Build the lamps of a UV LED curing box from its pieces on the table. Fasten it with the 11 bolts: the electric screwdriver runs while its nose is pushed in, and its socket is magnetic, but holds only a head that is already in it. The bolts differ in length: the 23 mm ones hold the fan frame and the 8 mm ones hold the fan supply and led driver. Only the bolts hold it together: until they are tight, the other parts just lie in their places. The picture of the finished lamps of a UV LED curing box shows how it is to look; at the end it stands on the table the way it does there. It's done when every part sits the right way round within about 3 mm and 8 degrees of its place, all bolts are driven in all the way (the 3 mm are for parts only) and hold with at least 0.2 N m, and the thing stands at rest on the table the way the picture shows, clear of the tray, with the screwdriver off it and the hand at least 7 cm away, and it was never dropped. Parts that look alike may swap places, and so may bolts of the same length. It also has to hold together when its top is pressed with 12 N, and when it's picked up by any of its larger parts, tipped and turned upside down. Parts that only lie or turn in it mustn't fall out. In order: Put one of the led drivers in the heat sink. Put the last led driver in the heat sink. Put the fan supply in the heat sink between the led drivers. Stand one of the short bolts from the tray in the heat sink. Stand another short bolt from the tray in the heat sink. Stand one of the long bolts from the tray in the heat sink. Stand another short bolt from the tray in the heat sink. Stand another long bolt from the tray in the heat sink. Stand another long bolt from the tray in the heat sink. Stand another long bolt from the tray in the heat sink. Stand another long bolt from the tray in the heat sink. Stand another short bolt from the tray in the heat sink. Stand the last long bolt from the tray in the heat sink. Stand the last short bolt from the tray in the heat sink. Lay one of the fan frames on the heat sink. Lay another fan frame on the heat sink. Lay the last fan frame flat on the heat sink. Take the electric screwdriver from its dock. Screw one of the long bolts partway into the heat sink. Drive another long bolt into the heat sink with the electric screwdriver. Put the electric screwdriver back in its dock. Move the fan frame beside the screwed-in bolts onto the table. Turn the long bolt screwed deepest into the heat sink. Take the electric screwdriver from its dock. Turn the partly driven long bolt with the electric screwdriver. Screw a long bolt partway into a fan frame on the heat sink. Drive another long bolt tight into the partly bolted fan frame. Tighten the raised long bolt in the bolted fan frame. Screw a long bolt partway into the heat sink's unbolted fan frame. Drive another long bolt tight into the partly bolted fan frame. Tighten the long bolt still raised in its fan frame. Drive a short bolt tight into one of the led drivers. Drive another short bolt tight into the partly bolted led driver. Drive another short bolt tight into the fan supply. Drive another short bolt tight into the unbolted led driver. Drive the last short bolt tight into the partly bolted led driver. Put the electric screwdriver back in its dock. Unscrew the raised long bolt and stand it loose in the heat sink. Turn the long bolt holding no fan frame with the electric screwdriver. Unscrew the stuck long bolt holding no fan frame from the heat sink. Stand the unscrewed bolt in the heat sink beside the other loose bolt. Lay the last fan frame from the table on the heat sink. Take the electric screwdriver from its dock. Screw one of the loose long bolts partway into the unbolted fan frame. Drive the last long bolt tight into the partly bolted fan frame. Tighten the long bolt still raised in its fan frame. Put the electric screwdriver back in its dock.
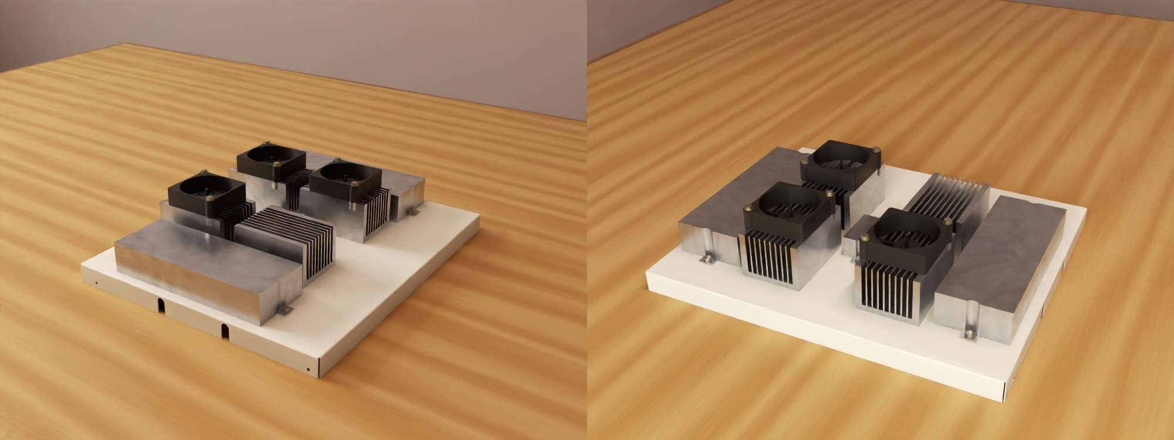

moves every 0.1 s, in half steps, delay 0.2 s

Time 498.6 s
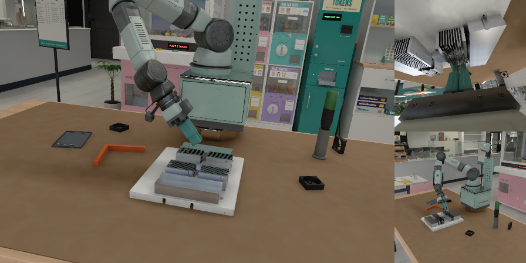C519 R505583468563577487521500598006e440472516

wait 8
R498502501502496499500
R498502501502492499500
R498506501500492500500
R500510500
R500512500
R500510500
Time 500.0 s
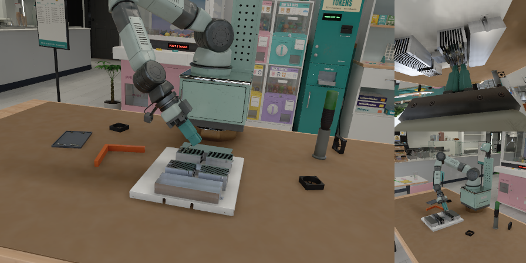C519 R505584469564576490516500599006e440473514

R500510500
R500510500
R498510501
R498510501
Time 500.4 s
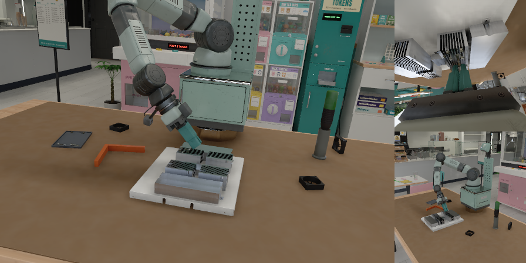C519 R505586469564576490516500599006e440475514

R500510500
R501510502
hold
R500500500
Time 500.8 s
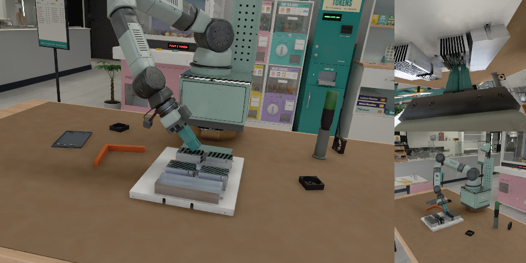C519 R505588469564576490516500599006e439477513

hold
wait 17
R500500500500500500505
hold
hold
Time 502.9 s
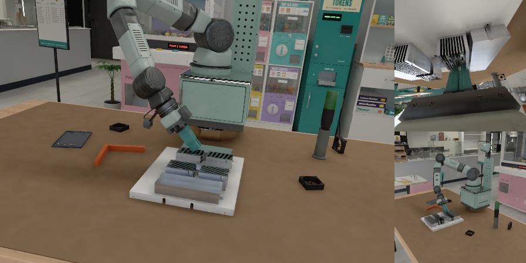C519 R505588469564576490516500599006e439477513

hold
R500498500
R497484499501502502500
R491470497503508505500
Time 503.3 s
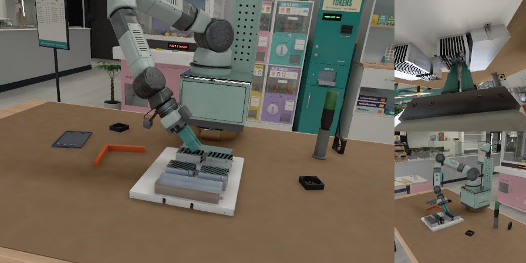C519 R505588469564576490516500599011e439476513

R465468488508528516500
R436478481514550527500
R416488480520564530500
R411498486524568527500
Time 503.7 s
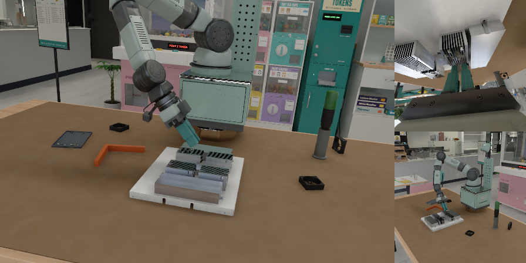C519 R500583467556582485529497596011e445464514

R407502491526570524500
R402504494528574520500
R399504501527574515500
R401506507526574509500
